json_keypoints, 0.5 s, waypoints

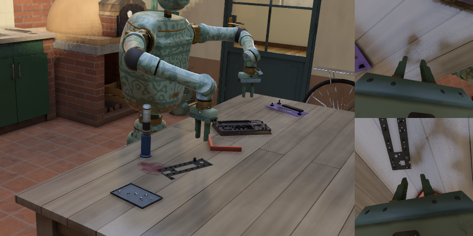R 534 -386 92, 1 -1 -100, -97 24 -1, 34. L 426 286 111, 0 1 -100, -70 -72 0, 34. Base. Camera 1328 -1839 692, -51 81 -30, 84 54 5
{"right": {"points": [533.2, -385.4, 211.6, 560.4, -392.5, 91.8, 507.9, -379.7, 91.3]}, "left": {"points": [426.7, 285.3, 231.2, 407.5, 266.7, 111.2, 445.0, 305.3, 111.3]}, "base": [0.0, 0.0, 0.000]}

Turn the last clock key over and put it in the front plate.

{"right": {"points": [535.1, -432.7, 190.2, 561.1, -443.7, 70.5, 510.8, -424.2, 70.0]}, "left": {"points": [426.8, 285.5, 231.2, 407.5, 266.8, 111.2, 445.0, 305.4, 111.2]}}
